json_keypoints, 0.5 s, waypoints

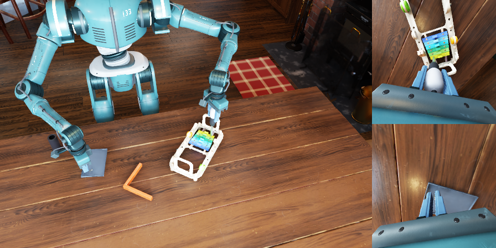R 503 -222 38, 0 -1 -100, -94 -34 0, 8. L 461 355 168, -1 0 -100, -95 -32 1, 34. Base. Camera 1309 -23 1074, -66 20 -72, 26 96 2
{"right": {"points": [503.4, -221.2, 157.7, 516.5, -217.1, 37.7, 490.1, -226.6, 37.8]}, "left": {"points": [461.7, 354.6, 287.5, 435.2, 346.0, 167.7, 486.6, 363.1, 167.3]}, "base": [0.0, 0.0, 0.000]}

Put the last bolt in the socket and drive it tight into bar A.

{"right": {"points": [505.0, -223.3, 152.5, 518.9, -218.4, 32.6, 491.5, -227.9, 32.5]}, "left": {"points": [461.6, 354.4, 288.5, 451.3, 351.3, 168.6, 470.3, 357.6, 168.4]}, "base": [-0.1, -0.2, 0.000]}
